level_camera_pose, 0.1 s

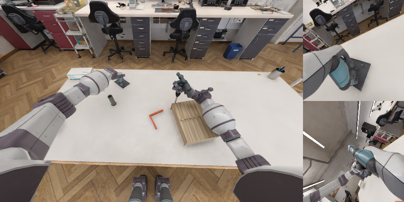R 132 462 422, -81 -27 -53, -50 -17 85, 0, tips 86 116 98, 31 50 94, 8 39 77. L -302 748 776, 9 100 0, 12 -1 -99, 2, tips 24 -42 133, 27 -74 135, 9 -54 93. Base. Camera 763, 0 81 59, 100 0 0
R533615356419473447450483585000t500500500i500500500m500500500 L424687444509600500512499401002t500500500i500500500m500500500 B500500500

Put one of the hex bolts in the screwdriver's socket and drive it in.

R533616356420471448450483585000t497502501i500500495m500502495 L425687444509600500512499401002
